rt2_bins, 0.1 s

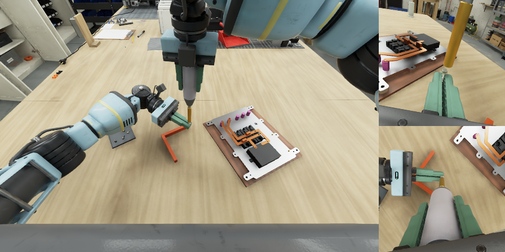R 519 -1 272, 0 0 -100, -16 -99 0, 36. L 525 7 98, -49 -85 -20, -87 50 0, 3. Base. Head 0 52. Camera 203 0 503, 61 0 -79, 0 -100 0

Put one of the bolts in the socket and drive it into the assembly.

0 128 128 128 128 128 128 210 128 128 129 128 128 128 255 128 128 128 128 128
